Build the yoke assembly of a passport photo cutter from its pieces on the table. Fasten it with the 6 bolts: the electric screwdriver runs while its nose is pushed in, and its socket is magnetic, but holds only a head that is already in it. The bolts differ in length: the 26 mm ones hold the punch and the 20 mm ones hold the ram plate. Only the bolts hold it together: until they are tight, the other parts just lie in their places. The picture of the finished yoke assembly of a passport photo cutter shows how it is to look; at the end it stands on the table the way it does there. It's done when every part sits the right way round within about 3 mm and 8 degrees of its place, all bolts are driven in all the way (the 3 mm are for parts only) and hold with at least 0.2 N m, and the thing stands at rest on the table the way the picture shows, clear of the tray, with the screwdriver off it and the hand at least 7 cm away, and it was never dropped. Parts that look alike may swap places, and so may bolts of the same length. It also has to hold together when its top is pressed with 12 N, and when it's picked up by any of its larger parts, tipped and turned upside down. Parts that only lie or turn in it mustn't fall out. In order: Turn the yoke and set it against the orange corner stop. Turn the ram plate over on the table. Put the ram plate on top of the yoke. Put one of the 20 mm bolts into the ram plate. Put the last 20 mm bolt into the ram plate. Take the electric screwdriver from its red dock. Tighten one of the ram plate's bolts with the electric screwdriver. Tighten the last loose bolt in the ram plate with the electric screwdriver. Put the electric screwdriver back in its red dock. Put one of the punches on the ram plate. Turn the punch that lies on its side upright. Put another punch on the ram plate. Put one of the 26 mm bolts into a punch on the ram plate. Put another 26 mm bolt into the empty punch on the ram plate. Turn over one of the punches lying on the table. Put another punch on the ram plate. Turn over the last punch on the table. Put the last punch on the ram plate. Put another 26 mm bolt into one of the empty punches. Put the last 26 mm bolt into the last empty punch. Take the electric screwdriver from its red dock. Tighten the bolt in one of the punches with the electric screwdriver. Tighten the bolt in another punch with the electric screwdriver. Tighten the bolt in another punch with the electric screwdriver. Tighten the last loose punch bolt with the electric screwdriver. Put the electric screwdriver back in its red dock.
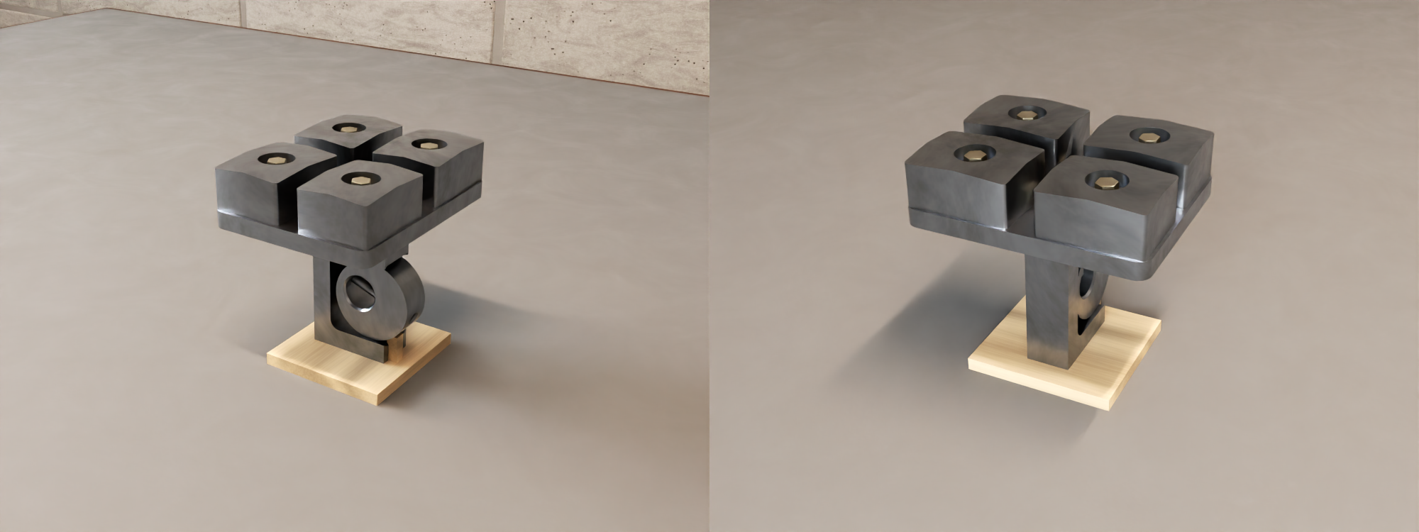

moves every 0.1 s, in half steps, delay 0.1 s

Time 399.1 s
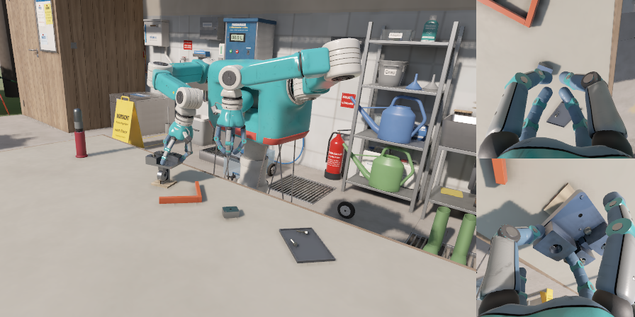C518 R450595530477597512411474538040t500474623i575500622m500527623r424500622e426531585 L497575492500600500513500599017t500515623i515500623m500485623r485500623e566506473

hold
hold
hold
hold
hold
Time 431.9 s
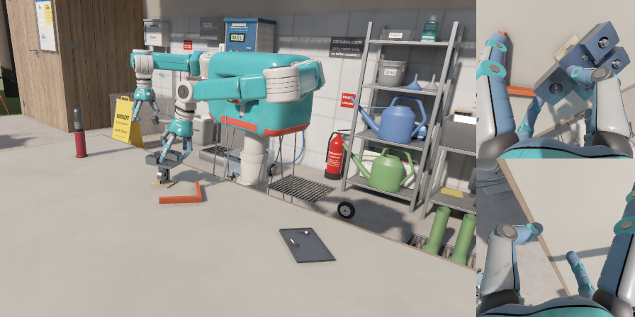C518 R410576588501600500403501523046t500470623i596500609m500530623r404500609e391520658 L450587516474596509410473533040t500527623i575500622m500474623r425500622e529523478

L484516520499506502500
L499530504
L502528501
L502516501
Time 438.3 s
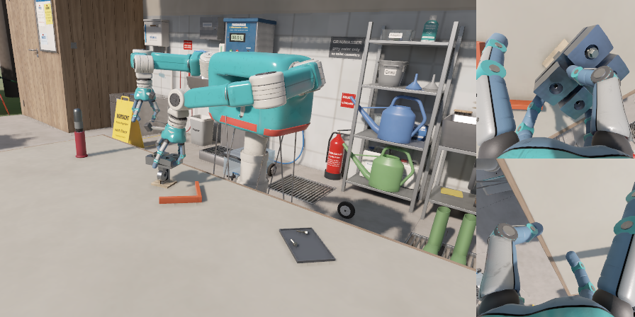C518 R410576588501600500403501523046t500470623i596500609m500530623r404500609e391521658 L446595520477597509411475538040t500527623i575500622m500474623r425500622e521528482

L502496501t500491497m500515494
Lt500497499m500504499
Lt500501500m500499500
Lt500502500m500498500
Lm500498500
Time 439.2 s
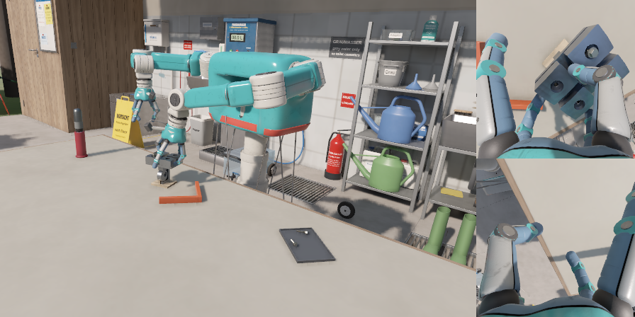C518 R410576588501600500403501523046t500470623i596500609m500530623r404500609e391521658 L446595520477597509411475538045t500530623i576500622m500471623r424500622e521528482

L504472500t500499500
L502460501
L501456503i507500496r493500496
L501460503i510500494r489500493e501472498
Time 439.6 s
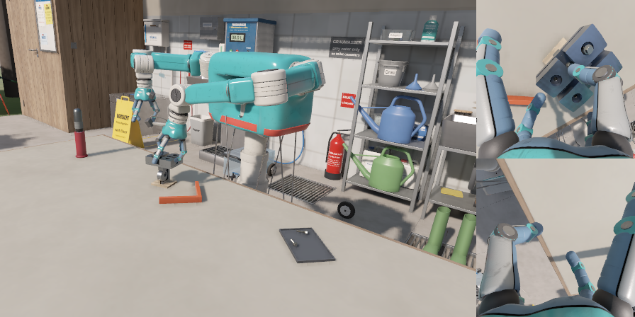C518 R410576588501600500403501523046t500470623i596500609m500530623r404500609e391521658 L446590520477597509411475538045t500529623i581500619m500471623r419500619e522525482

L502476501i512500492m500499500r489500492
L502490501t500501500i509500493r491500493
L502496501i506500495r494500495
hold
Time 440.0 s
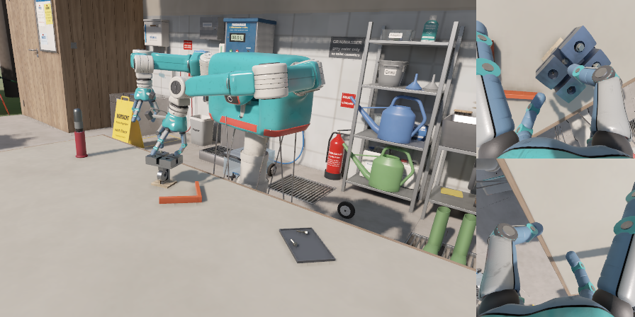C518 R410576588501600500403501523046t500470623i596500609m500530623r404500609e391521658 L447585520477597509411475538045t500529623i592500612m500471623r409500612e522522481

Lr497500498
Li501500499
Li501500499
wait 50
Lt500508503i496500504m500492503r504500504
Lt500523504i488500509m500477504r512500509
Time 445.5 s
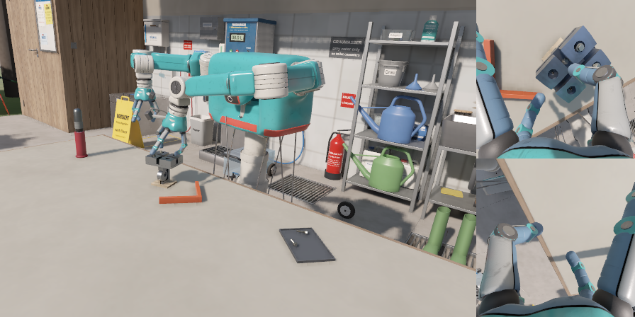C518 R410576588501600500403501523046t500470623i596500609m500530623r404500609e391521658 L447585520477597509411475538047t500530623i596500609m500470623r404500609e522522481

Lt500536501i480500513m500464502r520500513
Lt500533498i480500512m500465498r520500512
Lt500522496m500476496r514500507
hold
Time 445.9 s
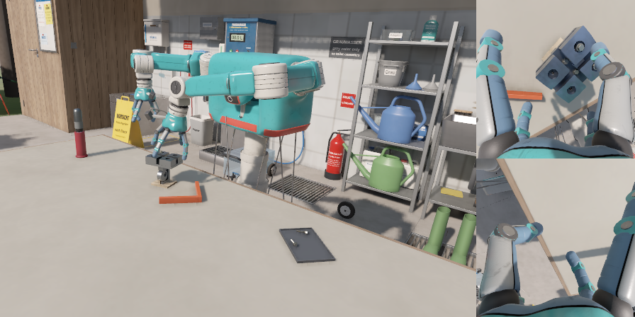C518 R410576588501600500403501523046t500470623i596500609m500530623r404500609e391521658 L447585520477597509411475538118t500566626i578500621m500435626r422500621e522522481

Lt500504498
hold
hold
hold
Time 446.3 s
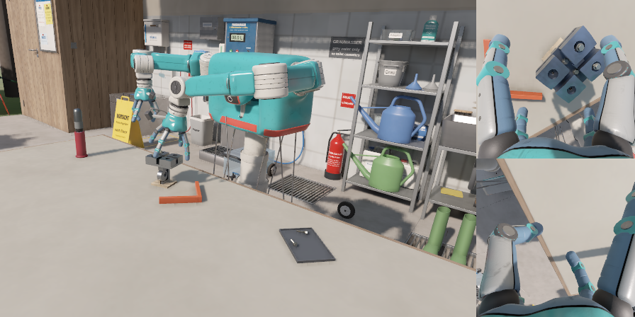C518 R410576588501600500403501523046t500470623i596500609m500530623r404500609e391521658 L447585520477597509411475538126t500573623i573500623m500428624r427500623e522522481

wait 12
R502490501500496500500 Lt500492500i492500500m500507500r508500500
R501478503500490500500 Lt500487500i487500500m500512500r512500500
R501474503500472500500 L502494501t500488500r512500500
R502484501500440500500 L502492501t500491500i490500499m500510499r511500500
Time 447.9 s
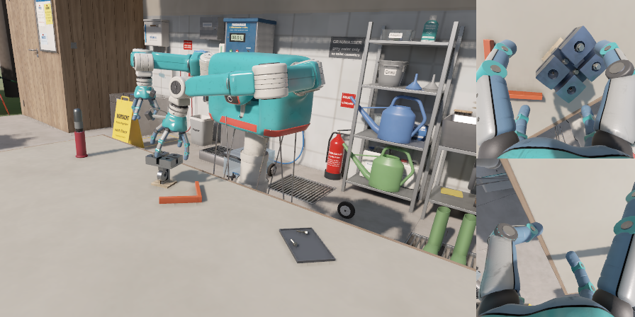C518 R410573588501600500401501517046t500470623i596500609m500530623r404500609e391520658 L447585520477597509411475538113t500563623i564500624m500436624r437500624e522522481

R502496501500416500500 L502492501t500494500i490500499m500510499r511500500
R500500500500406500500 L502492501t500495500i489500500m500510500r511500500
R500500500500404500500 L502492501t500495500i488500500m500511500r511500500
R502500501500402500500 L499490502t500494500i488500500m500512500r511500500
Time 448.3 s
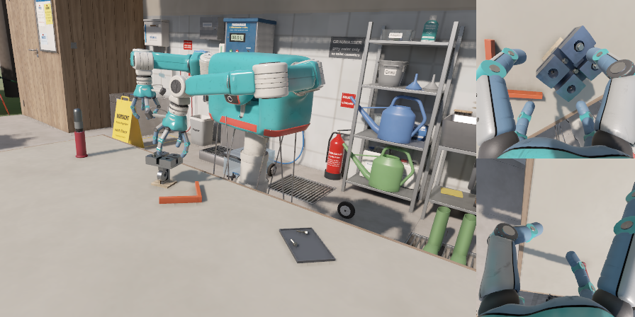C518 R410573588501600501410501456046t500470623i596500609m500530623r404500609e391520658 L447584520477597509411475538094t500555623i552500623m500448623r449500623e522521481

R502500501500402500500 Lt500493500i488500500m500512500r512500500
R502500501500402500500 L502492501t500492500i488500500m500512500r512500500
R500502500500402500500e501498498 L508492497500496500500t500492500i488500500m500512500r512500500
R500500500500402500500 L520494488503488499500t500492500i488500500m500512500r512500500
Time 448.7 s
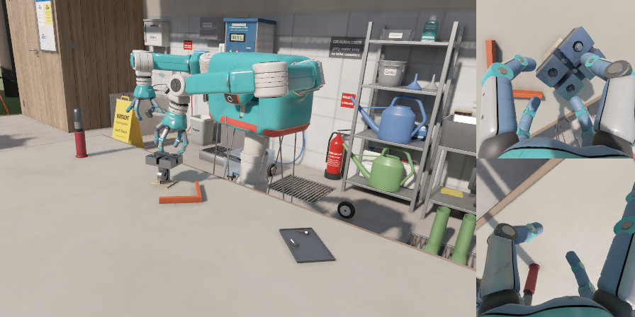C518 R410574588501600501462501407046t500470623i596500609m500530623r404500609e391521658 L447583520477597509411475537072t500547623i538500623m500461623r462500624e522521481

R502500501500402500500 L539500477506478496500t500489500i488500500m500512500r513500500
R502502501500402500500 L563508458507462492500t500488500i489500500m500511500r508500500
R501500498500402500500 L577510446508450490500t500488500i495500500m500506500r506500500
R502500501499402502500 L584512443509446488500t500487500i496500500m500505500r504500500
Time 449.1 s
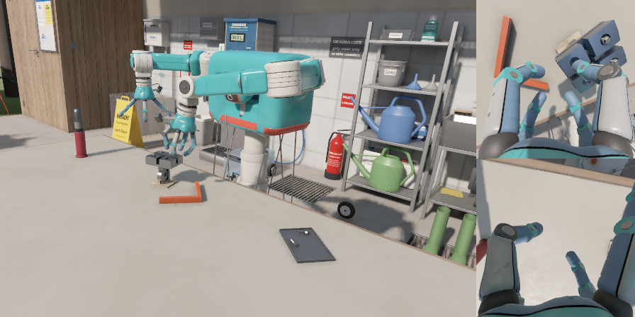C518 R410575588501600501534500406046t500470623i596500609m500530623r404500609e391521658 L457584513478597508404477516047t500534623i526500623m500474624r474500624e530520477

R501500503499404502500 L584514444509446488500t500496499i493500498m500507498r508500498
R499498502500408500500 L583514446508446490500t500487494i478500490m500522490r522500490
R500498500500420500500 L583514446506448490500t500479488i468500480m500532480r532500480
R502500501500442500500 L583514446506448490500t500481491i475500484m500525484r525500484
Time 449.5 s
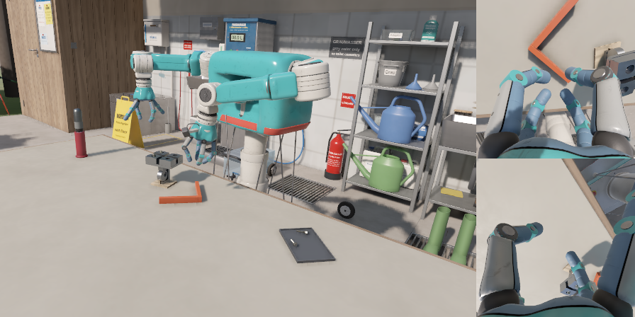C518 R409575588500600500586500449046t500470623i596500609m500530623r404500609e391522658 L475588501483598507404485475021t500522620i513500619m500487619r487500619e548520472

R502498501500466500500 L583514446505446491500t500506505i515500507m500485507r485500507
R502496501500484500500 L584514444505446491500
L584512444504446491500
L584512444504446491500r491500503
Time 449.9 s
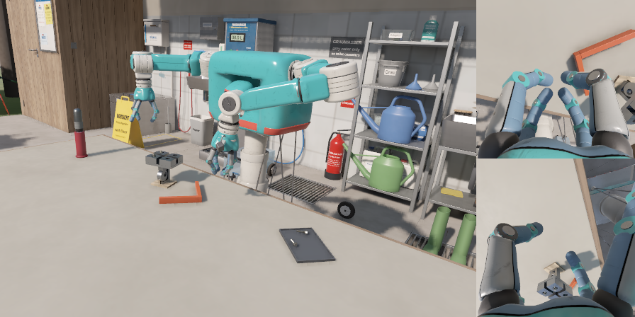C518 R410575588501600500596499470046t500470623i596500609m500530623r404500609e391523658 L493592489487599505421493438025t500520622i517500621m500483622r483500621e565519470

R499498502 L581512446504446491500t500501500
L582512444503446493500
L585510441503446493500
L588508440501446492500
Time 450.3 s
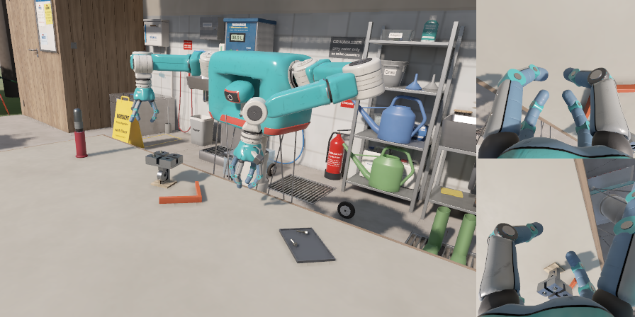C518 R409576588501600500595499470046t500470623i596500609m500530623r404500609e391523658 L511595477491600503452499412031t500523623i522500623m500478623r478500623e581516473

L588510440501446492500
L585516441501446492500
L583518440500446494500
R502496501 L581514441498446493500
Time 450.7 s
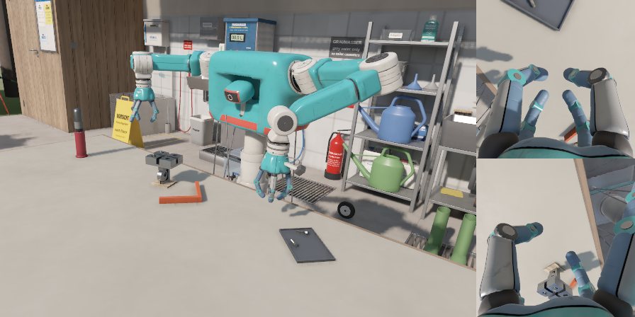C518 R409576588501600500595499470046t500470623i596500609m500530623r404500609e391523658 L529599464496600502491502400032t500523623i522500623m500478623r478500623e594513477

L576516448498450493500
L563524458498458495500
L547530473499470497500
L521532489
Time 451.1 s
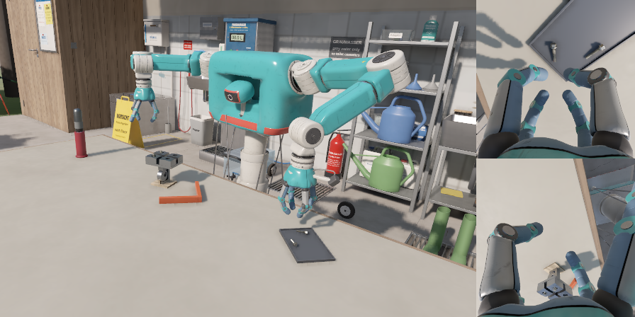C518 R410576588501600500595500470046t500470623i596500609m500530623r404500609e391523658 L545604453500600500526500403032t500523623i522500623m500478623r478500623e600512480

L504524500
L499510502498500499500
Le494496500
Re500494500 L501496503500500500500
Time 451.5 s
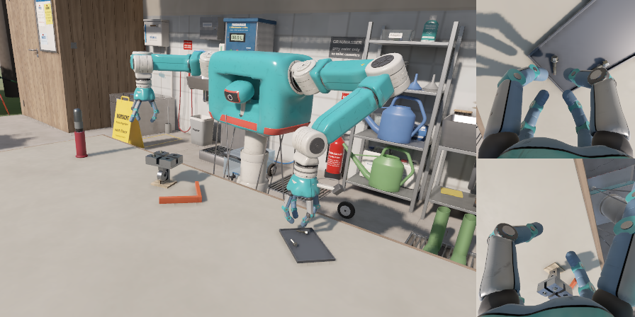C518 R410576588501600500595500470046t500470623i596500609m500530623r404500609e391523658 L546609452500600500529500404032t500523623i522500623m500478623r478500623e600514480

Le500498500
L500496500
hold
hold
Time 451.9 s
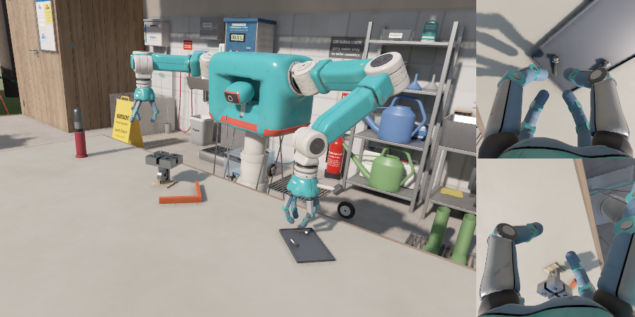C518 R410576588501600500595500470046t500470623i596500609m500530623r404500609e391522658 L546609453500600500529500404032t500523623i522500623m500478623r478500623e599513479

hold
L502496501
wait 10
L502498501t500496500i496500500m500505500r505500500
L504500500
L510502497t500496500i496500500m500505500r505500500
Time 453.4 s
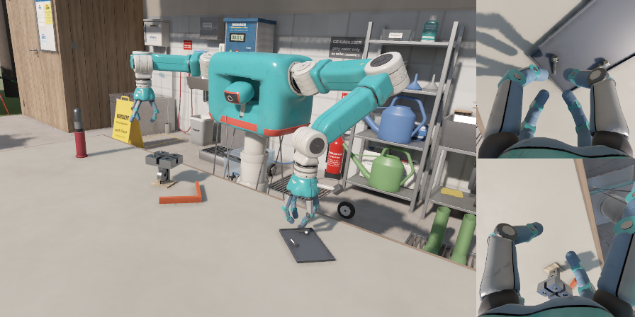C518 R410576588501600500595500470046t500470623i596500609m500530623r404500609e391522658 L546609452500600500529500404028t500521623i521500623m500479623r479500623e599513479

L512504496t500496500i495500500m500504500r505500500
L515504495t500498500i497500499m500504499r504500499
L515504495t500495498i493500497m500508497r508500497
L513506494t500495498i493500497m500508497r508500497
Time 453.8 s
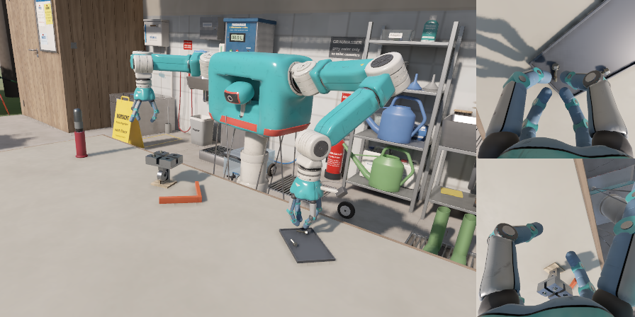C518 R410576588501600500595500470046t500470623i596500609m500530623r404500609e391522658 L549610451500600500529500404019t500517623i516500623m500484623r485500623e599513480

L513508494r506500497
L512510496
L510514497i498500499m500502499r502500499
L504516500t500503502i505500503m500494503r494500503
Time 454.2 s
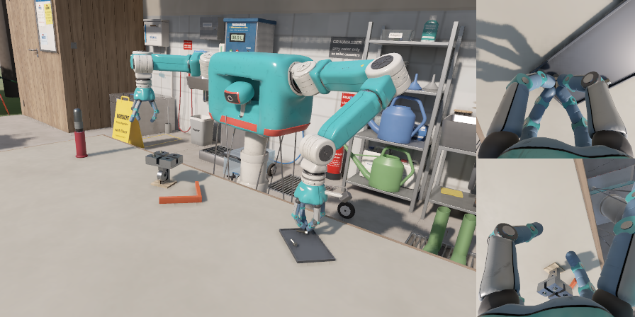C518 R410576588501600500595500470046t500470623i596500609m500530623r404500609e391522658 L551613450500600500529500404008t500512621i510500620m500491620r491500620e600514480

L501512498
L500506500
L501504503m500497501
L501502503
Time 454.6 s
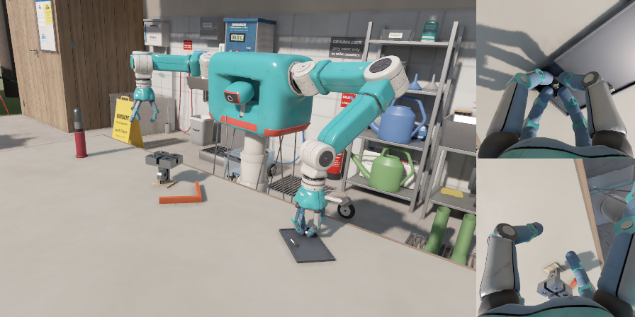C518 R410576588501600500595500470046t500470623i596500609m500530623r404500609e391522658 L551616450500600500529500404016t500515623i515500623m500486623r486500623e599516479

L500500500
L499498497
L500498496
L498496495
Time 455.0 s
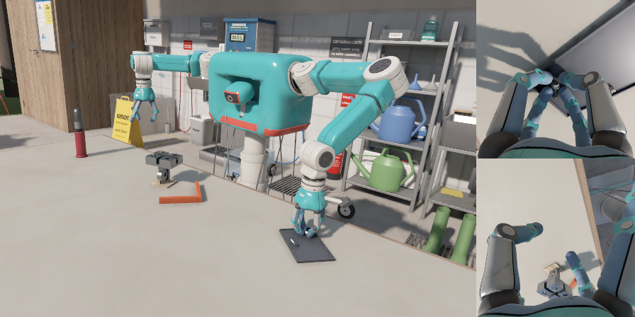C518 R410576588501600500595500470046t500470623i596500609m500530623r404500609e391522658 L551616450500600500529500404016t500515623i515500623m500485623r485500623e599516479

L498494495m500499500
L498494495500504500500
L502496501500506500500
L504498506500508500500
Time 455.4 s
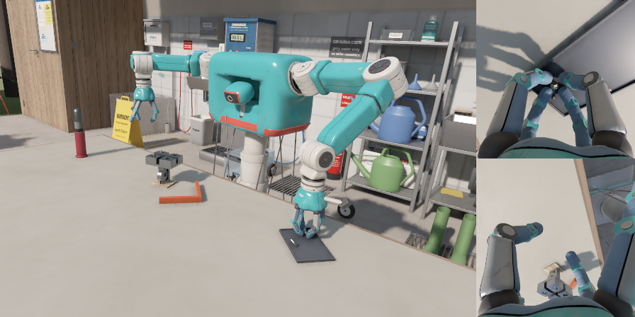C518 R410576588501600500595500470046t500470623i596500609m500530623r404500609e391522658 L551616449500600500528500404017t500515623i515500623m500485623r485500623e598516479

L504500506
L501502503t500496500i495500500m500505500r504500500
L501502503
L501504503t500496500r504500500
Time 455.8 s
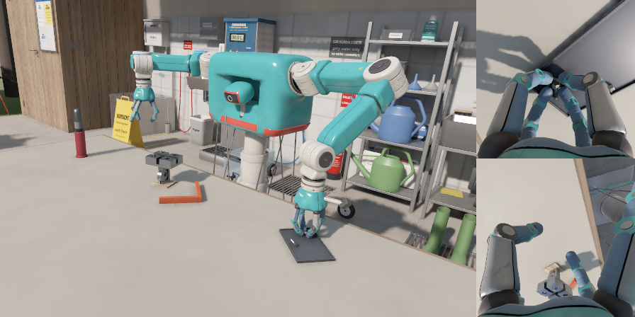C518 R410576588501600500595500470046t500470623i596500609m500530623r404500609e391522658 L551616449500600500525500403014t500513623i513500623m500486623r487500623e599516479

L502504501t500496500i495500500m500505500r504500500
Lt500496500i495500500m500505500r501500500
Lt500499499i498500499m500502499r502500499
Lt500496497i494500496m500506496r507500496
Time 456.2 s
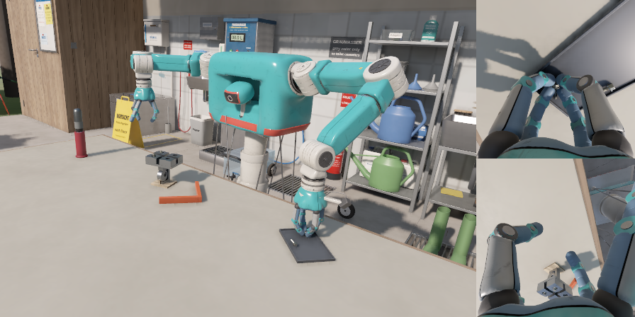C518 R410576588501600500595499470046t500470623i596500609m500530623r404500609e391522658 L551616450500600500525500403008t500510624i510500624m500490624r488500624e599516479

Li493500495m500507495r509500495
Lr507500496
Li494500497m500506497
Lr506500497
L502502501500500500500
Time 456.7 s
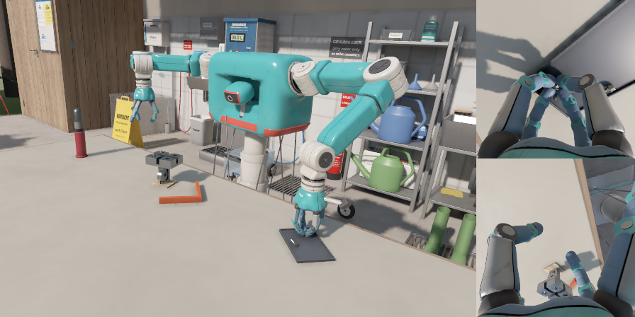C518 R410576588501600500595499470046t500470623i596500609m500530623r404500609e391522658 L551617450500600500525500403007t500510622i509500622m500490622r489500622e599517479

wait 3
L502496501
L502480501
L493460506501508503500r507500497
L470452527503528510500
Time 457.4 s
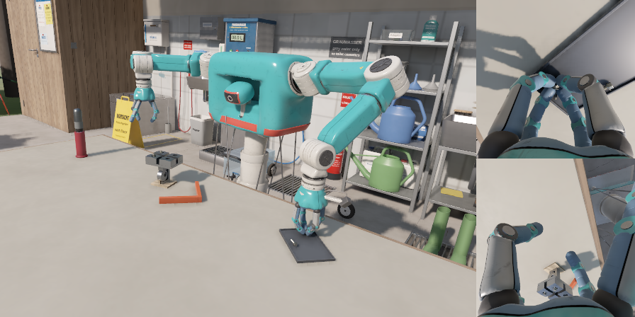C518 R410576588501600500595500470046t500470623i596500609m500530623r404500609e391522658 L551614450500600500524500403007t500510622i509500622m500490622r489500622e599516479

L445456547504546517500
L428464558504558523500
L423472560503564527500
L422474564500566528500
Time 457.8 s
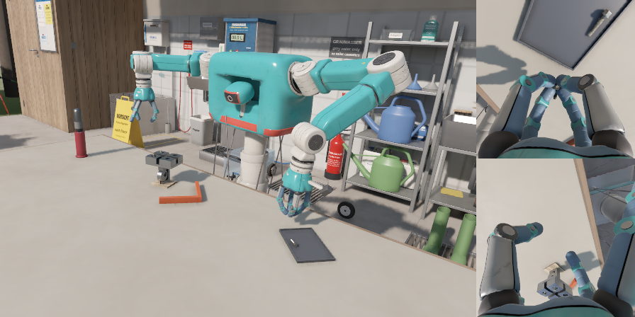C518 R410576588501600500595500470046t500470623i596500609m500530623r404500609e391522658 L538606460487599505488503401007t500510622i509500622m500490622r489500623e601512481

L424474565497566529500m499506497
L421474566495566530500m499506497e484502492
L420474568490564531500m499506497
L420474568488562532500m499506497
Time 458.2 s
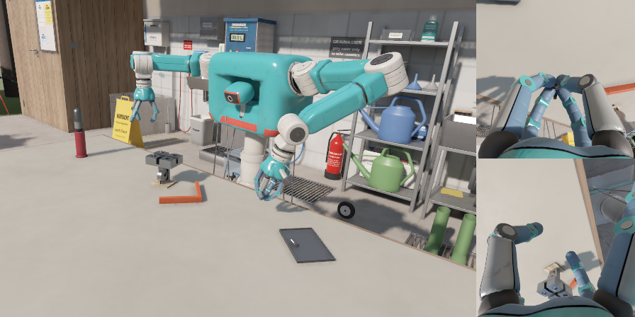C518 R410576588501600500595499470046t500470623i596500609m500530623r404500609e391522658 L521601474471595512442492419007t500510622i509500622m500490622r489500623e598513479

L423474567487562534500m499506497
L425474567484560535500m499506497
L423474567479558537500m499506497
L420476563477558538500m499506497
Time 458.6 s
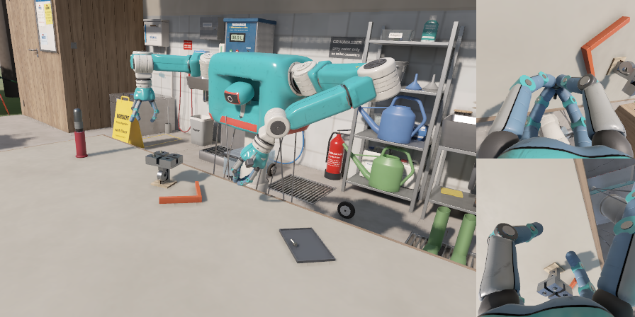C518 R410576588501600500595500470046t500470623i596500609m500530623r404500609e391523658 L503596488455587518418467454007t500510622i509500622m500490622r489500623e593516476

L418476563477556538500m499506497e453524484
L420474563474554539500m499506497
L421472566470552540500m499506497
L423474567467548541500m499506497
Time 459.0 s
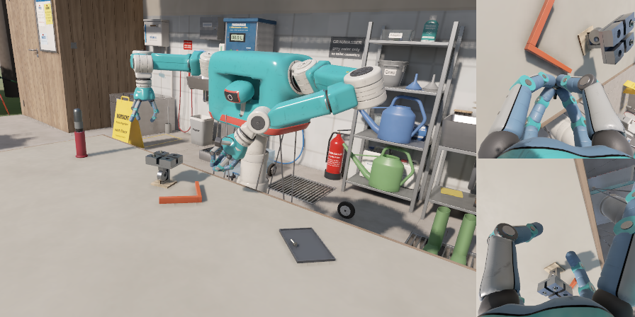C518 R410576588500600500595500470046t500470623i596500609m500530623r404500609e391522658 L485591502440576525421438499007t500510622i509500622m500490622r489500623e583522473

L423472567467546541500m499506497e439536491
L424474565466546543500m499506497
L422474562462544543500m499505497
L420474563461540545500m499505497
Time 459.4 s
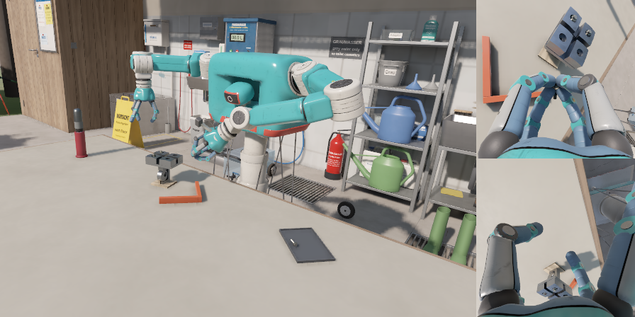C518 R410576588501600500595499470046t500470623i596500609m500530623r404500609e391523658 L467586516428563530450423541007t500510622i509500622m500490622r490500623e570530471

L421476566459536544500m499505497e429554511
L424476565459532544500m499505497
L435482558464526538500m499505498
L460504536478516524500m499505498e469558520
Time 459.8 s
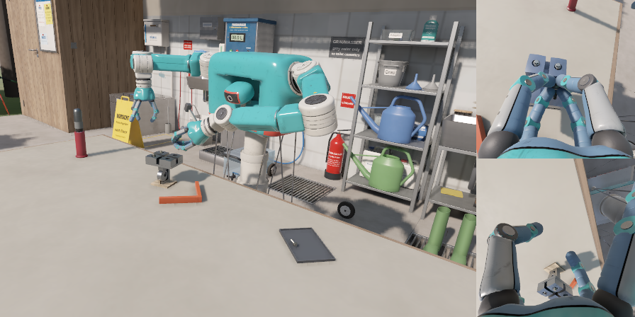C518 R409576588500600500595500470046t500470623i596500609m500530623r404500609e391522658 L450581529419548533489431572007t500510622i509500622m500490622r490500623e555541473

L485516516489506511500m499505498
L499512504m499505497
L500500500499500502500m499505497
Lm499505497r508501496
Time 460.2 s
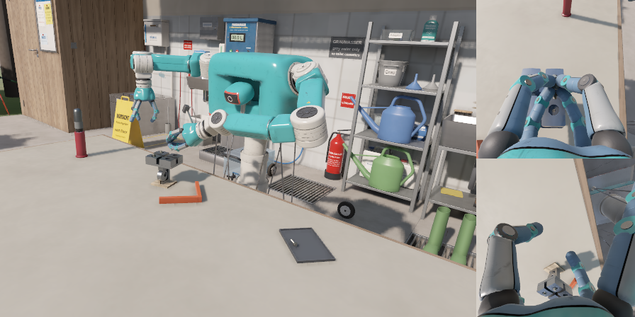C518 R410576588501600500595499470046t500470623i596500609m500530623r404500609e391523658 L446584533417544534498437577007t500510622i509500622m500490622r490500623e551550476

Lm499505498
Lm499505498
Lm499505498
Lm499505498
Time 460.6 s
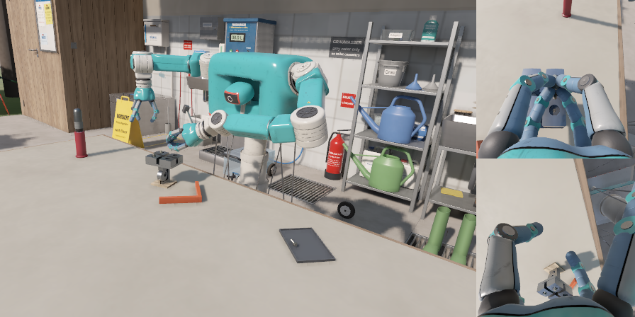C518 R410576588501600500595500470046t500470623i596500609m500530623r404500609e391523658 L446584532417544534498436577007t500510622i509500622m500490622r490500622e551550476

Lm499505497
Lm499505497
Lm499505497
Lm499505498r508501496
Lm499505498r508501496
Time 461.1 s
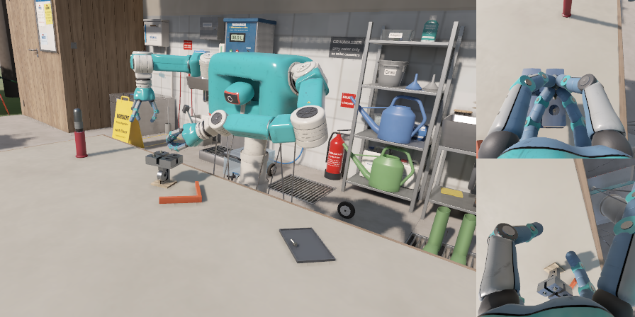C518 R410576588501600500595500470046t500470623i596500609m500530623r404500609e391523658 L446584532417544534498436577007t500510622i509500622m500490622r490500622e551550476

Lm499505498r508501496
Li495501497m499505498r508501496
Li495501497m499505498r508501496
Lm499505498r508501496
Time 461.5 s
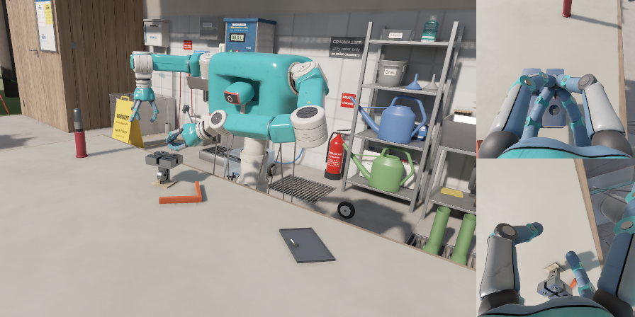C518 R410576588501600500595500470046t500470623i596500609m500530623r404500609e391523658 L446584532417544534498436577007t500510622i509500622m500490622r490500622e551550476

Lm499505497r508501496
Li494501498m499505498r508501496
Li494501498m499505498r508501496
Li494501498m499505498r508501496
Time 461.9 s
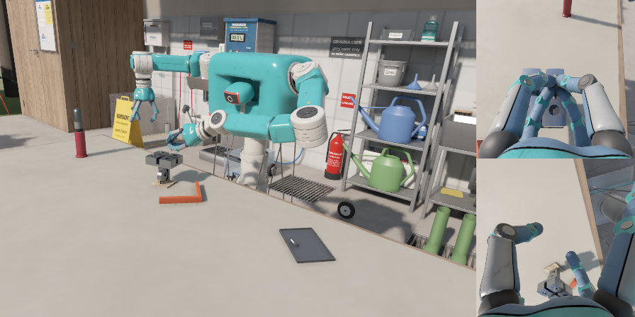C518 R410576588501600500595500470046t500470623i596500609m500530623r404500609e391523658 L446584532417544534498436577007t500510622i510500622m500490622r490500622e551550476

Li494501497m499505497r508501496
Li494501497m499505497r508501496
Li494501497m499505497r508501496
Li494501497m499505498r507501496
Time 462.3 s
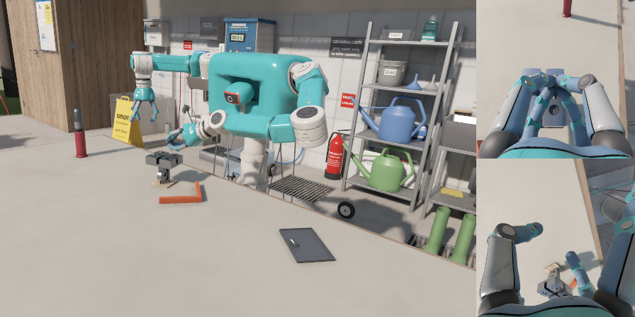C518 R410576588501600500595500470046t500470623i596500609m500530623r404500609e391523658 L446584532417544534498436577007t500510622i509500623m500490622r490500622e551550476

Li494501497m499505498r507501496
L504500501498500495500i494501497m499505498r507501496
L506504500493500484500i494501497m499505497r508501496
L509506499495500485500i494501497m499505497r508501496
